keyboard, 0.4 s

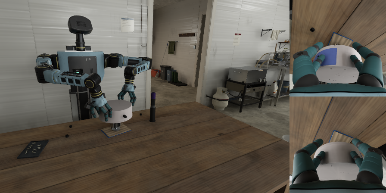R -235 408 904, 12 97 22, -88 0 48, 70, tips 19 -43 131, 19 43 131, -19 43 131, -19 -43 131. L -120 404 1117, -13 97 -22, 88 0 -48, 70, tips 19 43 131, 19 -43 131, -19 -43 131, -19 43 131. Base. Camera 1320, 1 30 95, 100 -2 0

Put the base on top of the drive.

R> f33 w3 e1 j1 ring 0 0 1 L> f36 w1 e1 j1
